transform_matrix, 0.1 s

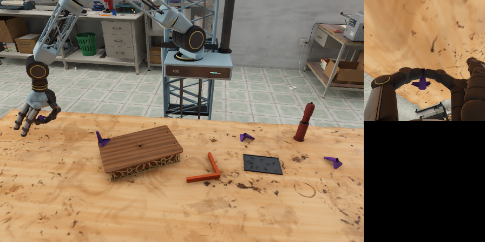R 464 -652 49, 2 -18 -98, 85 -52 11, 3, tips 0 -17 158, 30 107 170, 0 10 160, -30 107 170. Camera 1359 60 702, -83 -6 -56, -8 100 2
matrix: 0.530 0.848 0.016 0.464 0.835 -0.518 -0.184 -0.652 -0.148 0.111 -0.983 0.049; gripper: 0.003; thumb: 0.000 -0.017 0.158; index: 0.030 0.107 0.170; middle: 0.000 0.010 0.160; ring: -0.030 0.107 0.170

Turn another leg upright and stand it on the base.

matrix: 0.527 0.845 0.089 0.475 0.850 -0.526 -0.035 -0.642 0.017 0.094 -0.995 0.065; gripper: 0.000; thumb: 0.000 -0.010 0.155; index: 0.030 0.101 0.173; middle: 0.000 -0.001 0.154; ring: -0.030 0.101 0.173
